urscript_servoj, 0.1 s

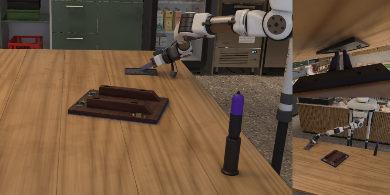R joints 45 82 116 59 151 60 -104, 569 -709 20, 69 -50 -52, 59 81 0, 12. Torso joints 636. Base. Camera 886 1453 591, -14 -94 -31, -99 14 5
servoj([0.7913, 1.4326, 2.0220, 1.0378, 2.6416, 1.0442, -1.8209])
rq_move(227)
set_torso([0.636])
set_base([0.000, 0.000, 0.0000])

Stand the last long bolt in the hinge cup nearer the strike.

rq_move(255)
